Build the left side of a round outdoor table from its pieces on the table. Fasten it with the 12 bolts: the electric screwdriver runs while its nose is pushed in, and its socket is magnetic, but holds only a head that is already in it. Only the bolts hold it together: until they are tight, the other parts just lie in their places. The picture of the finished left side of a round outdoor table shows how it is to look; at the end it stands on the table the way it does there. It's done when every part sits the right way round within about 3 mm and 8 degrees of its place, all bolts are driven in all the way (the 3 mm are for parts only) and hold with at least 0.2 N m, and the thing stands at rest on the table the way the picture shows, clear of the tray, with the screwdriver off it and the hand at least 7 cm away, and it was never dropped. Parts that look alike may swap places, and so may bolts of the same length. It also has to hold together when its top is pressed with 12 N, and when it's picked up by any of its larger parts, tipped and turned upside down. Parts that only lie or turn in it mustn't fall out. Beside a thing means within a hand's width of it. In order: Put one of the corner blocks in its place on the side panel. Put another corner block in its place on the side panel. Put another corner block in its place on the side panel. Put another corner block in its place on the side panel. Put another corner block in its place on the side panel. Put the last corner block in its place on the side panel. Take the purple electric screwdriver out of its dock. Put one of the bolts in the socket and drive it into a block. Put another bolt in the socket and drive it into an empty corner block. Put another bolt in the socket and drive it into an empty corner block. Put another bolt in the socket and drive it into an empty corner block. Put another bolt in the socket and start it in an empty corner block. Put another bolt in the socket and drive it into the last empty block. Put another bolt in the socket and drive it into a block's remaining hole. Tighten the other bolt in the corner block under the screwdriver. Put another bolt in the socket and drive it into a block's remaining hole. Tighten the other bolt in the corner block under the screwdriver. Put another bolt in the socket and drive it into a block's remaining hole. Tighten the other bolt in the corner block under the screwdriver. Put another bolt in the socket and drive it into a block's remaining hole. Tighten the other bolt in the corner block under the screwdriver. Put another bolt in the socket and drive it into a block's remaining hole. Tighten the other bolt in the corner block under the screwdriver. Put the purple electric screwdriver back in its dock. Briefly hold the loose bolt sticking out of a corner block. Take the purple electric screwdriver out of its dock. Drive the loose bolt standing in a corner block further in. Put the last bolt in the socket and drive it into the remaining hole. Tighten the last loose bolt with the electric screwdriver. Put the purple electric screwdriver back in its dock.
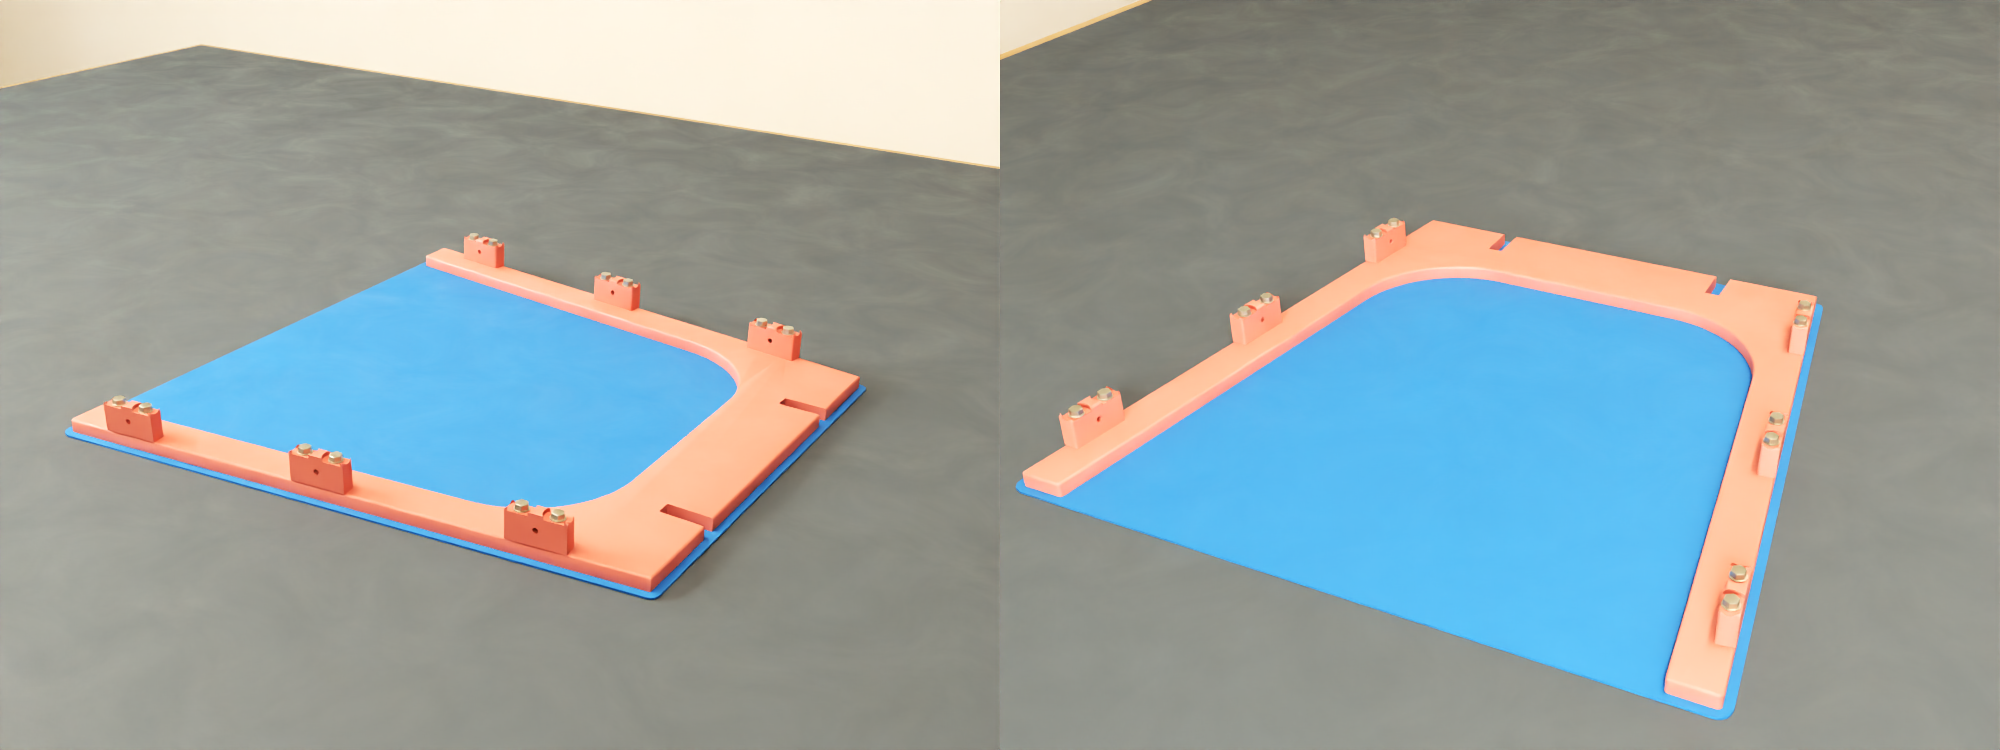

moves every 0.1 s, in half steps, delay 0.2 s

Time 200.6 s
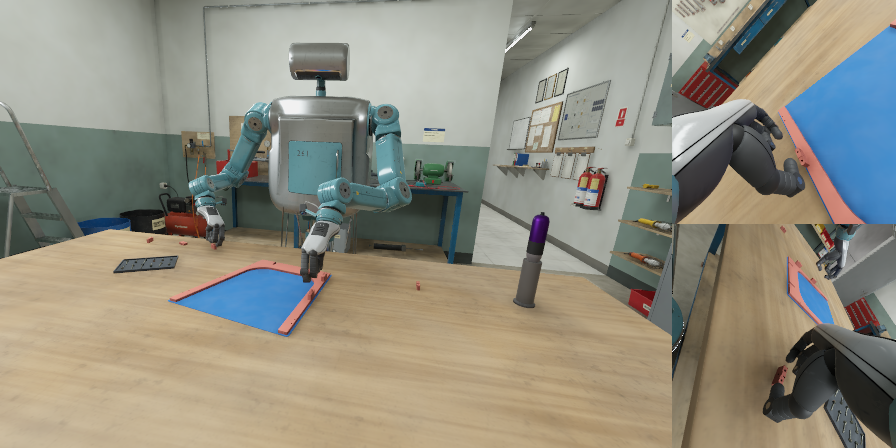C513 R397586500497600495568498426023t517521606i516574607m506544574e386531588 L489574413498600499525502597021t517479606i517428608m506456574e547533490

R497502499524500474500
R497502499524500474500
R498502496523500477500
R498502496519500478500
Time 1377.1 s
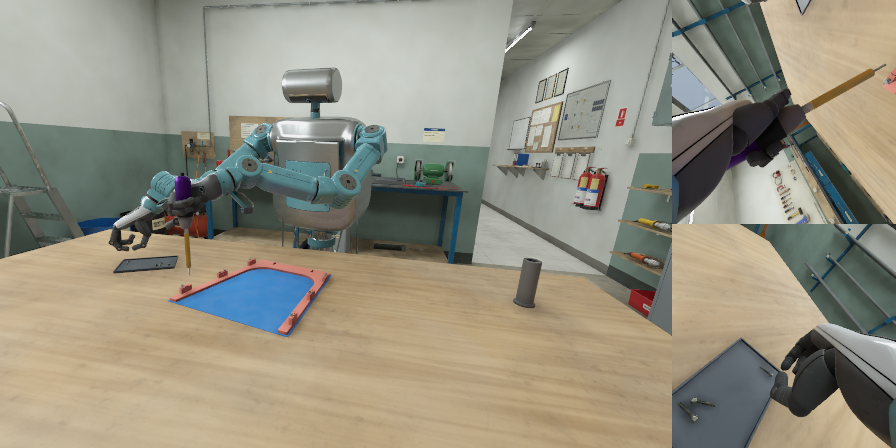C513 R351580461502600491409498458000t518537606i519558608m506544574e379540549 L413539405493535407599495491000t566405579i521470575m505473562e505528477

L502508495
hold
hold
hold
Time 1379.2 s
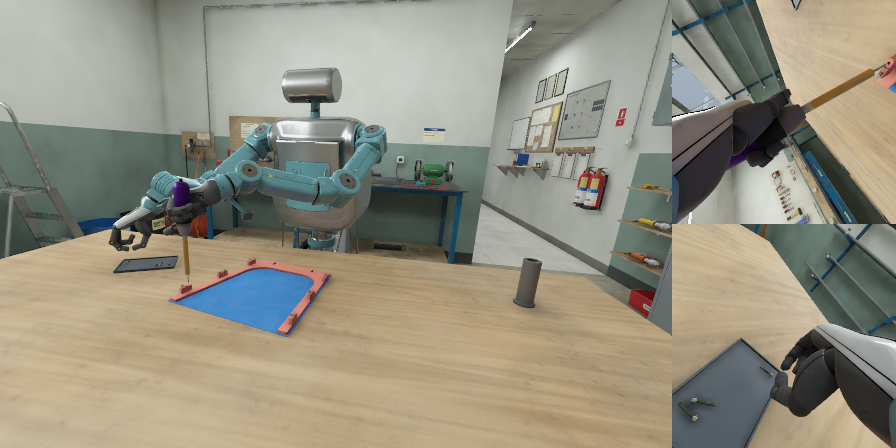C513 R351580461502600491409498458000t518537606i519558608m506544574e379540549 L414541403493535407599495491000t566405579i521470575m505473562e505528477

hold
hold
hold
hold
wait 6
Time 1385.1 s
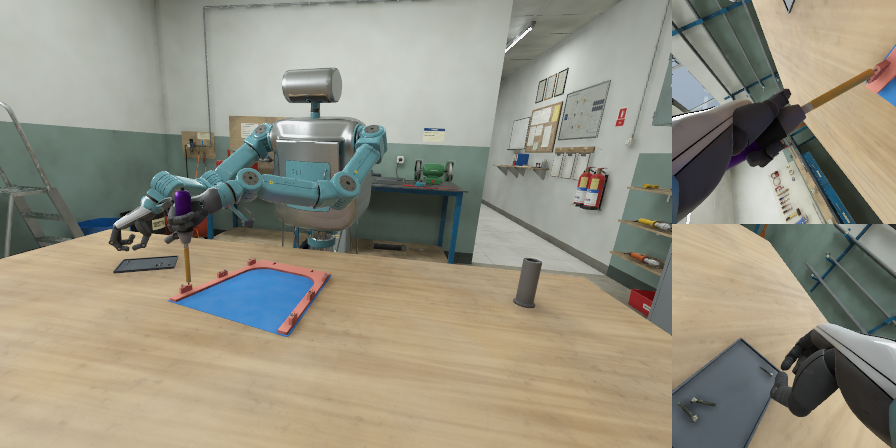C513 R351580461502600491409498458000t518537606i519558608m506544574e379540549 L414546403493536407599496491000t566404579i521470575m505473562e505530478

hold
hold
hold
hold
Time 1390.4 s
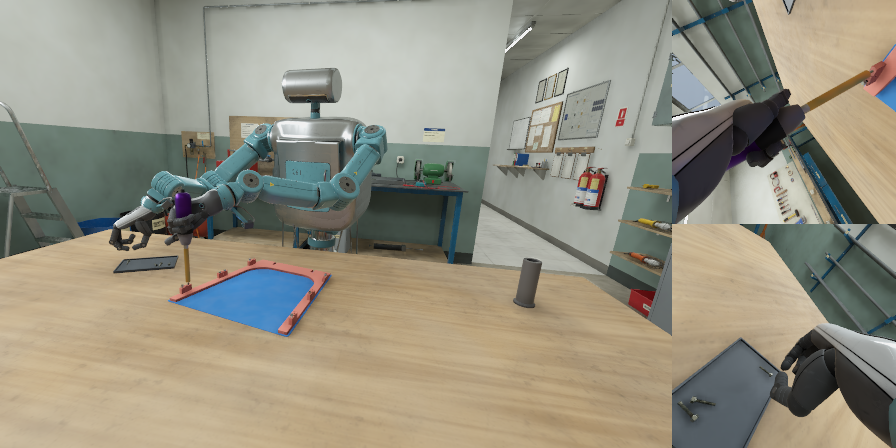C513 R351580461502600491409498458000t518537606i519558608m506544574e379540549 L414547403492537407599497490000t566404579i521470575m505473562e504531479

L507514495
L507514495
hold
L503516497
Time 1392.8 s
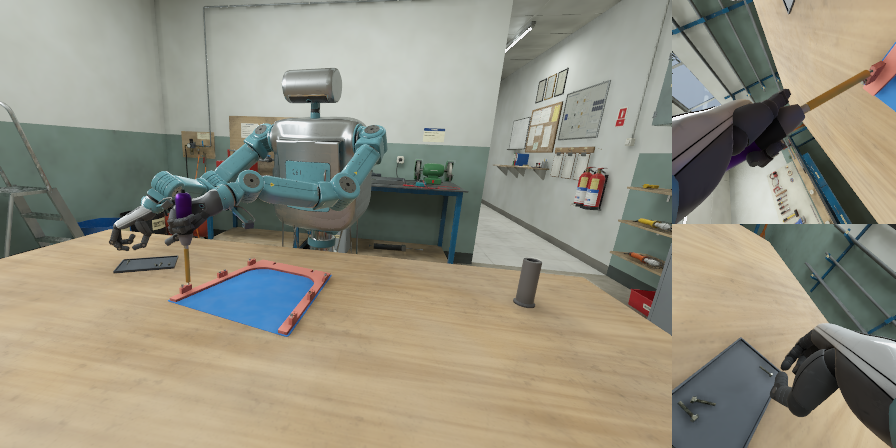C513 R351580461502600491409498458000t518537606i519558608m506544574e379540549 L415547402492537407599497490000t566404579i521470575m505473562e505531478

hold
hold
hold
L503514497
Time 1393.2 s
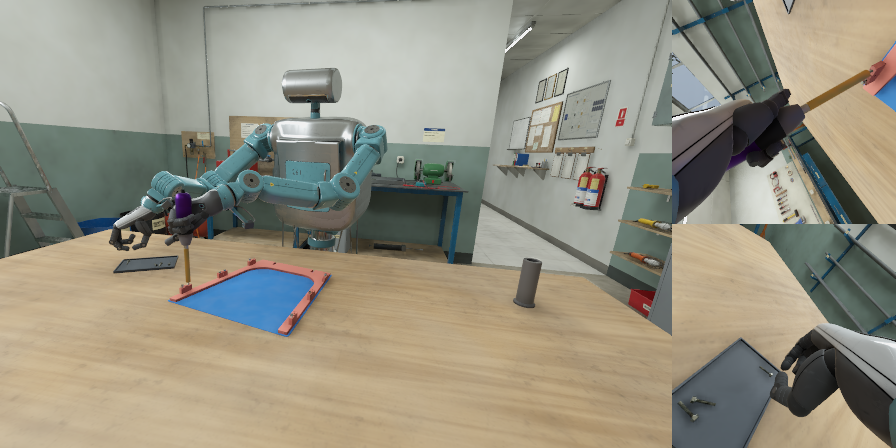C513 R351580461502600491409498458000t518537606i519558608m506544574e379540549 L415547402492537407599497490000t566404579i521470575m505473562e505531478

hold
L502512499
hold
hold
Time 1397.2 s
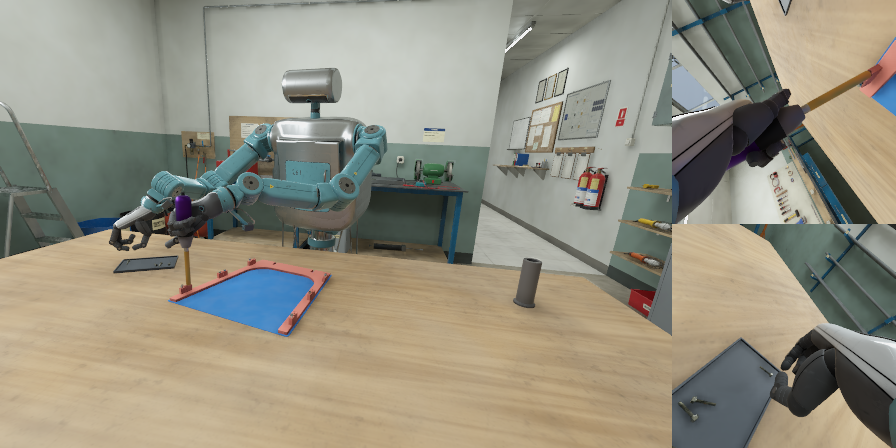C513 R351580461502600491409498458000t518537606i519558608m506544574e379540549 L414549403492536407599496490000t566404579i521470575m505473562e504532479

L505514496
hold
L503514497
hold
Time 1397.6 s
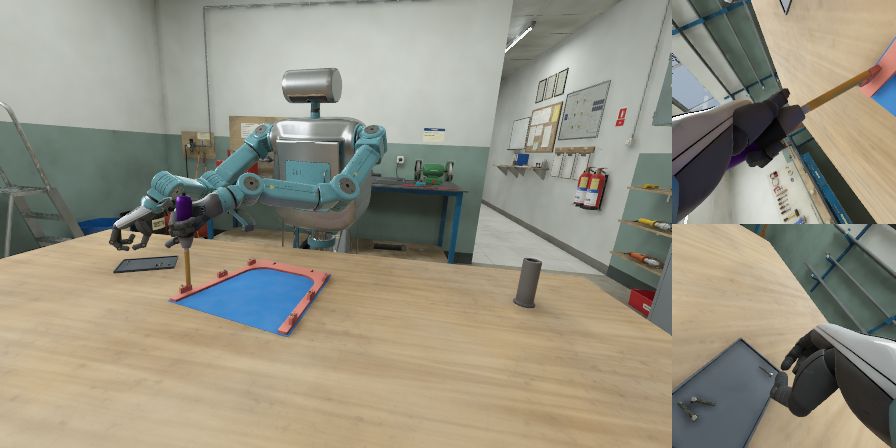C513 R351580461502600491409498458000t518537606i519558608m506544574e379540549 L415549403493537407600497491000t565403578i521471574m505473561e504532479

L503514497
hold
L504514498
hold
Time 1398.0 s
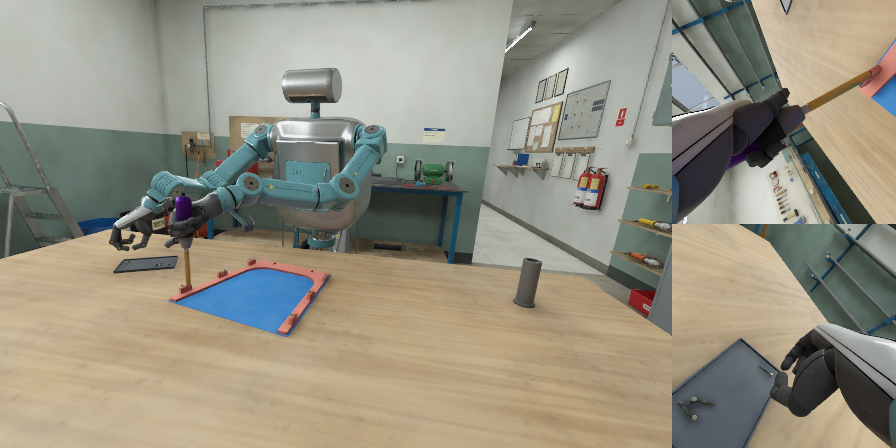C513 R351580461502600491409498458000t518537606i519558608m506544574e379540549 L414549403492537407599497490000t565403578i521470575m505473562e504532479

hold
hold
hold
L503514497
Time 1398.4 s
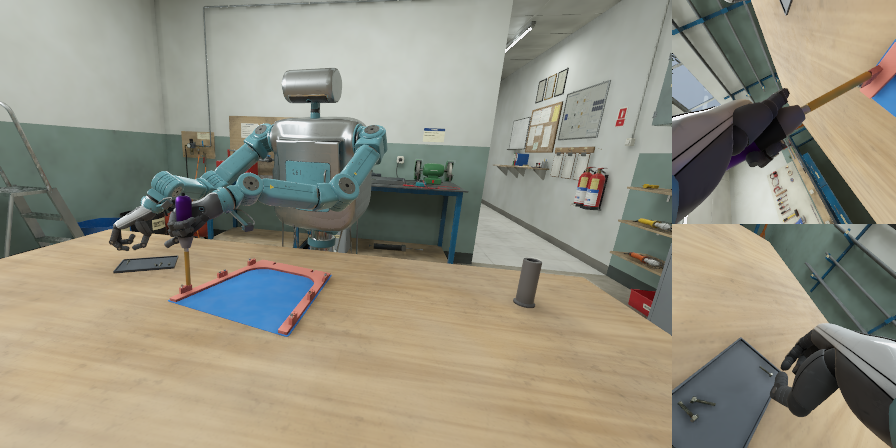C513 R351580461502600491409498458000t518537606i519558608m506544574e379540549 L414549403492537407599497490000t565403578i521470575m505473562e504532479

hold
L504510498
L504506500
L503504501
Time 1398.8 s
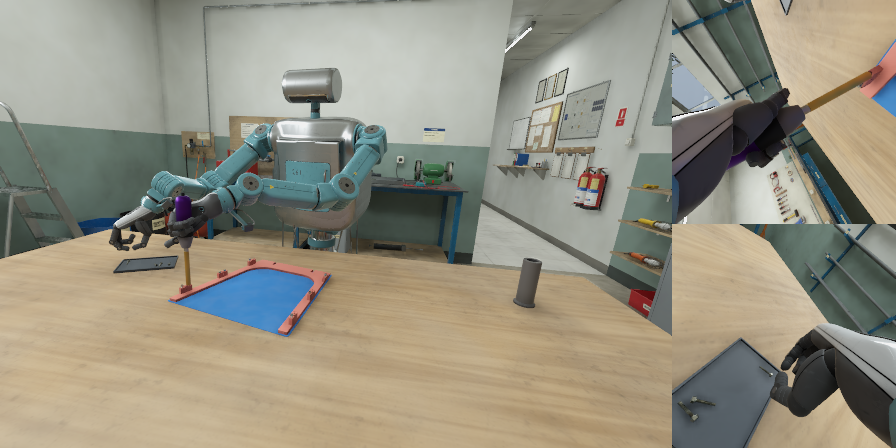C513 R351580461502600491409498458000t518537606i519558608m506544574e379540549 L414549403492537407599497490000t565403578i521470575m505473562e504532479

L505506498500500500500
L514508492503500507500
L523512488507500516500
L530516484512500523500
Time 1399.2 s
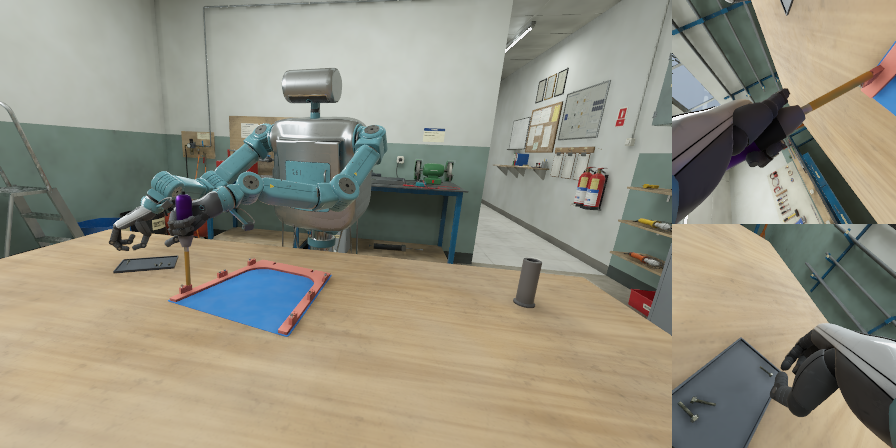C513 R351580461502600491409498458000t518537606i519558608m506544574e379540549 L415549403492537408599498490000t565403578i521470575m505473562e505532479

L535520480516500526500
L537524479515500528500
L533524481514500527500
L523516488509500516500
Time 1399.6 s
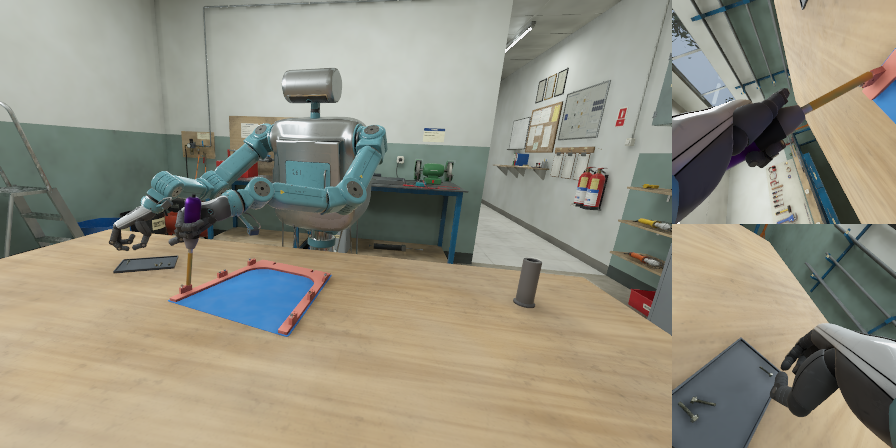C513 R351580461502600491409498458000t518537606i519558608m506544574e379540549 L421550400485544412598516491000t565403578i521470575m505473562e513535478

L509506496
L497494503496500495500
L490484507492500488500
L474472505487500480500
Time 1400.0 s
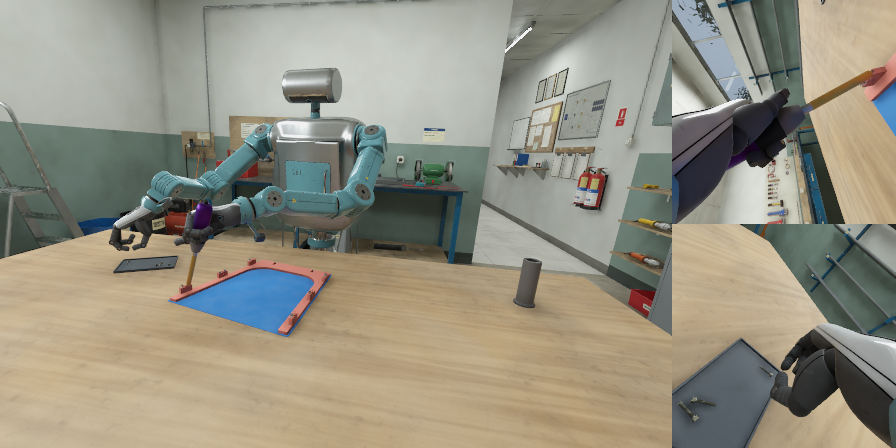C513 R351580461502600491409498458000t518537606i519558608m506544574e379540549 L424552398480548414596527493000t565403578i521470575m505473562e515536477

L462464504483500472500
L458468503483500471500
L460476504486500473500
L469484505489500481500
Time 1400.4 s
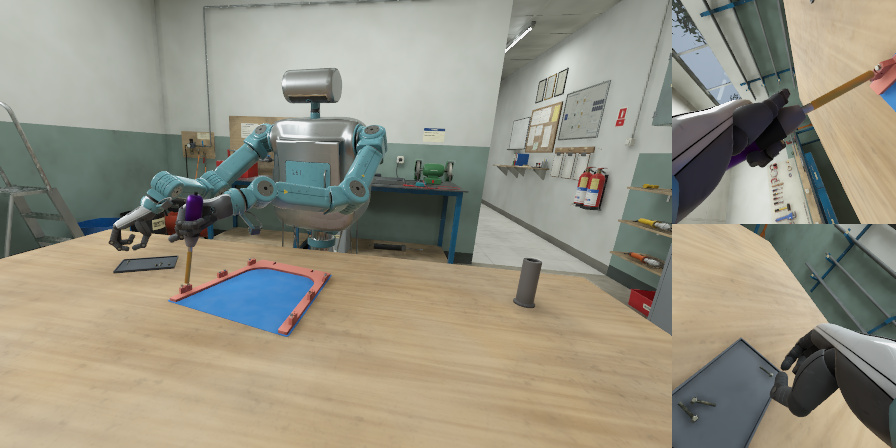C513 R351580461502600491409498458000t518537606i519558608m506544574e379540549 L418546398488541410599510491000t565404578i521470575m505473562e507530477

L479492507494500485500
L491502504
L496506502
hold
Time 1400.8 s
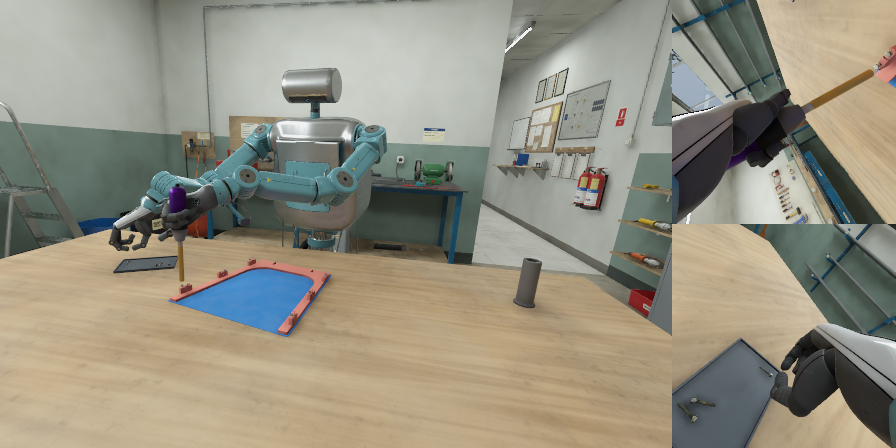C513 R351580461502600491409498458000t518537606i519558608m506544574e379540549 L413544399493535407599495491000t565404579i521470575m505473562e501526477

L501502502
hold
L500500500
hold
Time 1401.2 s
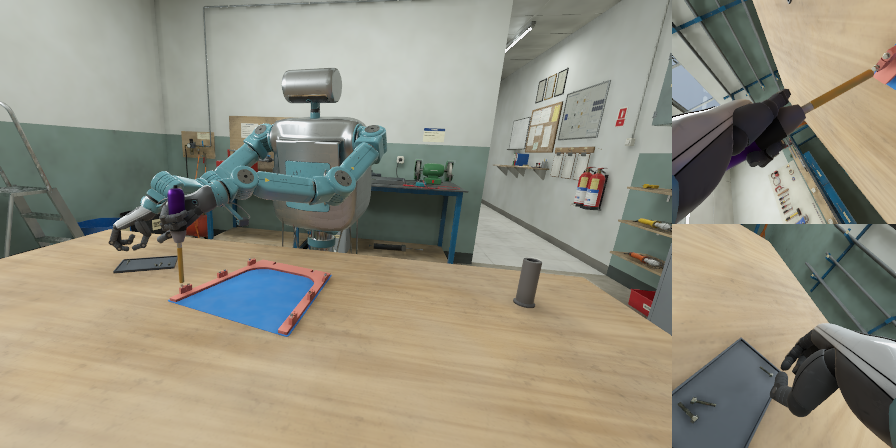C513 R351580461502600491409498458000t518537606i519558608m506544574e379540549 L413545399493535407599495491000t565404579i521470575m505473562e501527477

hold
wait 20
L499500503
L497502503
L497504503
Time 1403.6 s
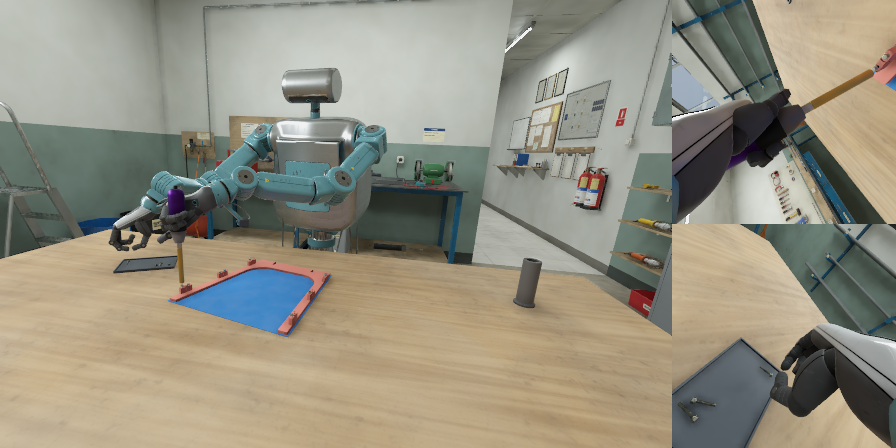C513 R351580461502600491409498458000t518537606i519558608m506544574e379540549 L412545399493535407599495491000t565404579i521470575m505473562e501527477

L498506501
L501506502
L501504502
L501502502
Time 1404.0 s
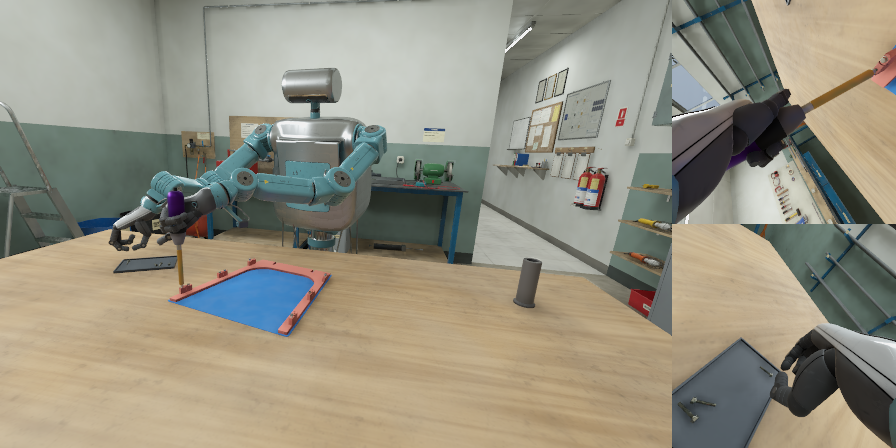C513 R351580461502600491409498458000t518537606i519558608m506544574e379540549 L412546400493535407599495491000t565404579i521470575m505473562e501527478

L500502500
L500504500
L500506500
L500498500
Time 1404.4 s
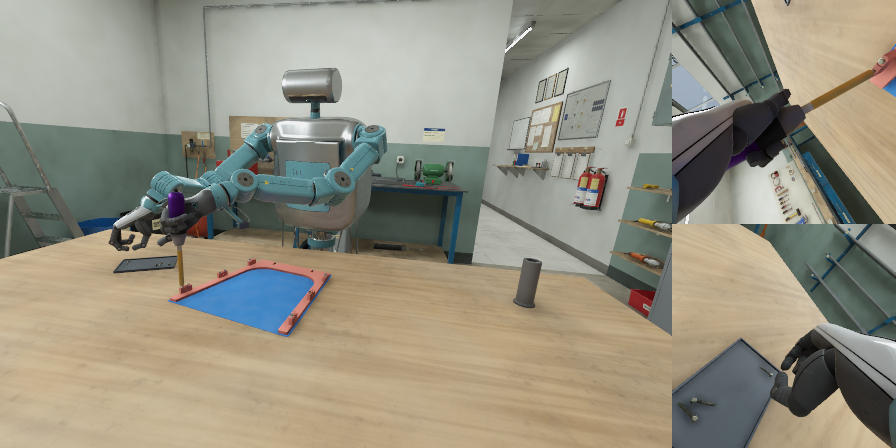C513 R351580461502600491409498458000t518537606i519558608m506544574e379540549 L412546400493535407599495491000t565404579i521470575m505473562e501527478

L500498500
hold
hold
hold
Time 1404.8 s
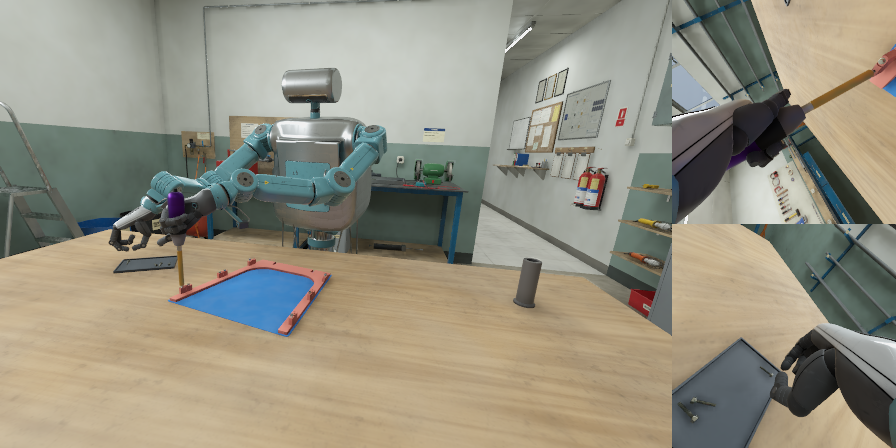C513 R351580461502600491409498458000t518537606i519558608m506544574e379540549 L412546400493536407599495491000t565404579i521470575m505473562e501527478

hold
hold
L500500500
L500504500
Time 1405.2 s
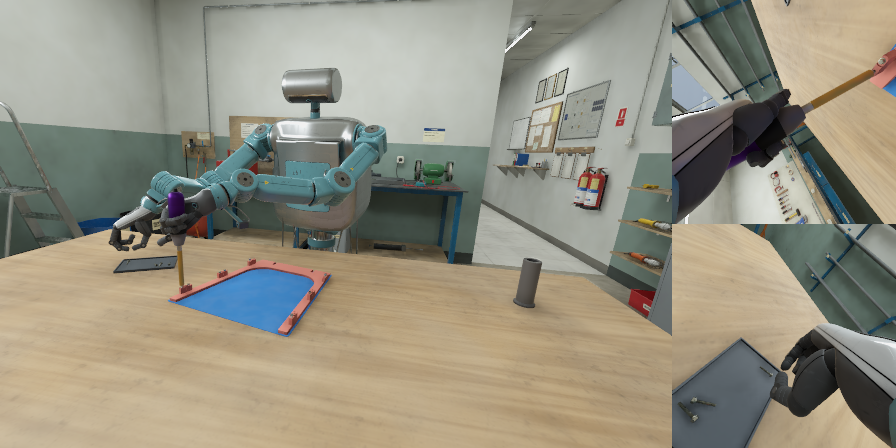C513 R351580461502600491409498458000t518537606i519558608m506544574e379540549 L412546400493536407599495491000t565404579i521470575m505473562e501527478

L500508500
L502512499
L502512499
L501512497
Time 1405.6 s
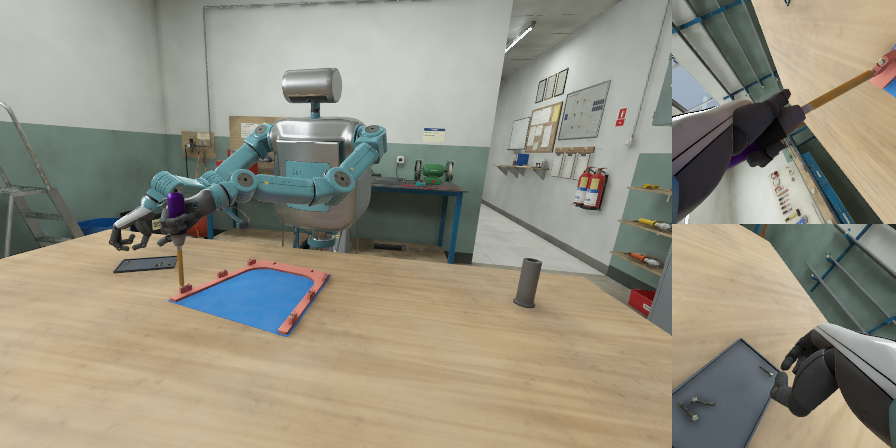C513 R351580461502600491409498458000t518537606i519558608m506544574e379540549 L412547400493536407599496490000t565404579i521470575m505473562e501527478

L501512497
L502512499
L502510499
L504512498
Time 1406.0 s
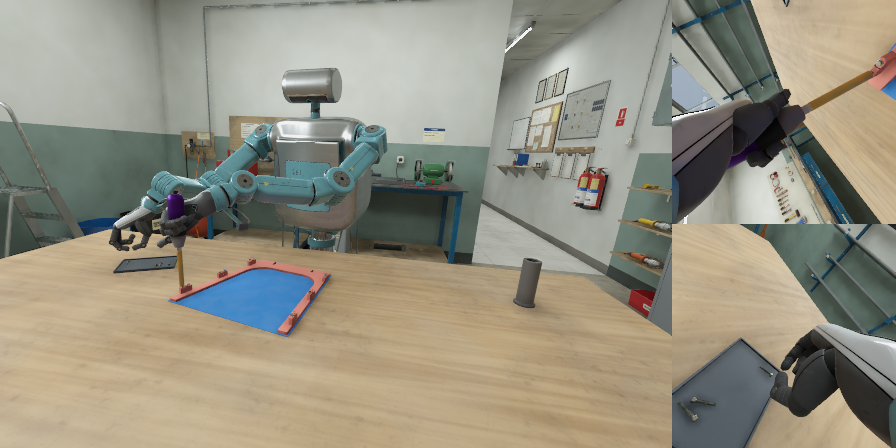C513 R351580461502600491409498458000t518537606i519558608m506544574e379540549 L412548400493536407599495490000t565404579i521470575m505473562e500527478

hold
hold
L502512499
hold
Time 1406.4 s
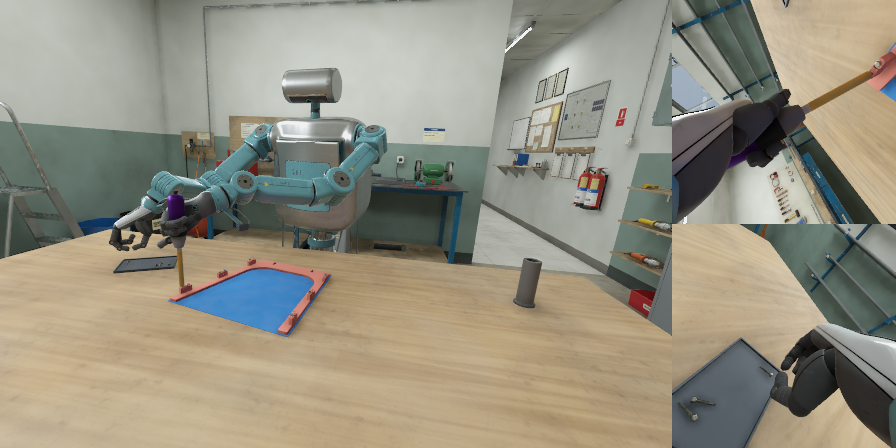C513 R351580461502600491409498458000t518537606i519558608m506544574e379540549 L412548400493536407599496490000t565404579i521470575m505473562e500527478

L502512499
hold
L502512499
hold
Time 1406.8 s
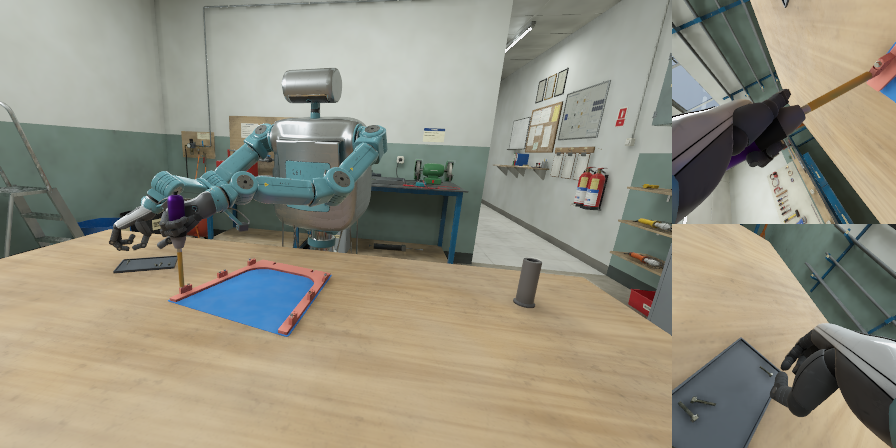C513 R352580461502600491409498458000t518537606i519558608m506544574e379540549 L412548400493536407599495490000t565404579i521470575m505473562e500527478

L504514498
hold
hold
hold
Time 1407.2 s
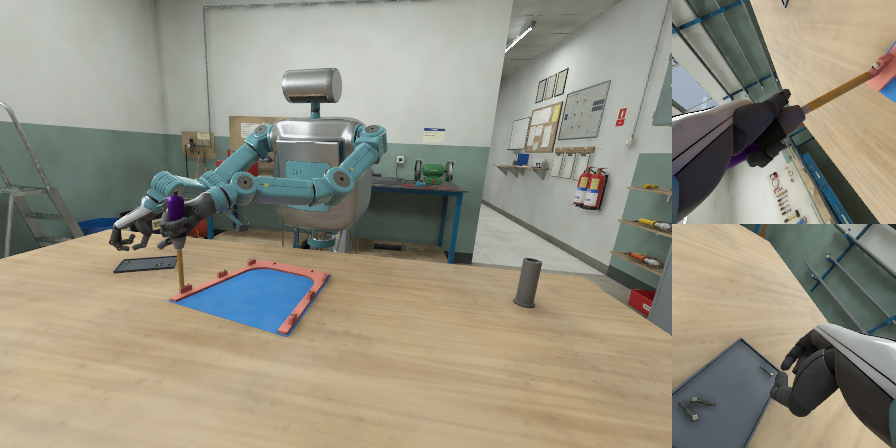C513 R351580461502600491409498458000t518537606i519558608m506544574e379540549 L412549400493536407599496490000t565404579i521470575m505473562e500527478

hold
L502512499
hold
L502514499
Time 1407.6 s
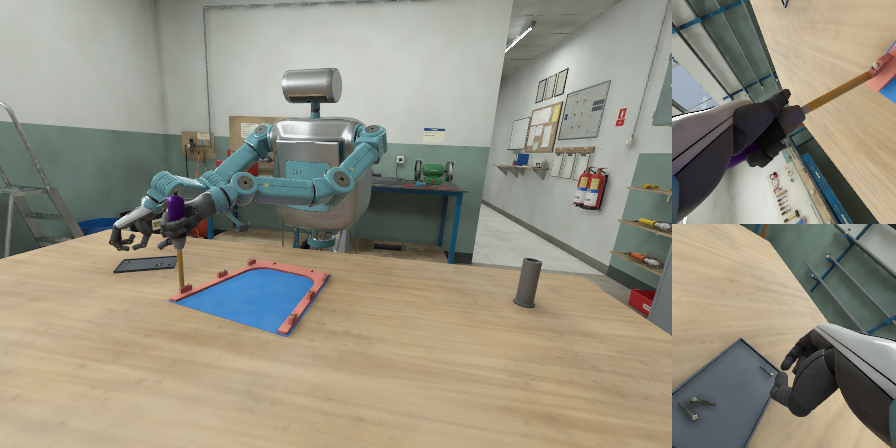C513 R351580461502600491409498458000t518537606i519558608m506544574e379540549 L412549400493536407599496490000t565404579i521470575m505473562e500527478

hold
hold
hold
hold
